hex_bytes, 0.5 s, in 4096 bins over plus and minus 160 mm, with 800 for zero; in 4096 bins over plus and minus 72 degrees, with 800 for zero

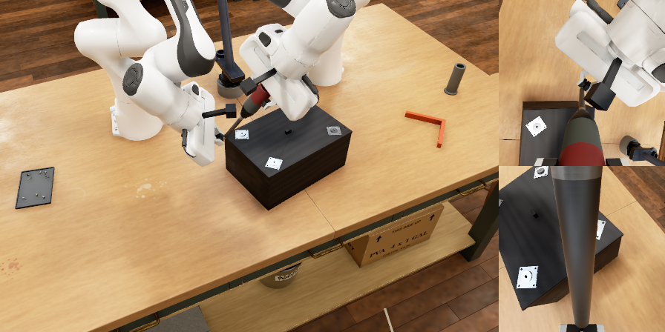R -75 763 855, 60 78 19, 3 22 -97, 2. L 27 606 824, -49 86 16, -59 -46 67, 36. Camera 998, 0 71 70, 100 0 0

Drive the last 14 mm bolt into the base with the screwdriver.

8007FE7F9800800800F5D807808835808801815FF0
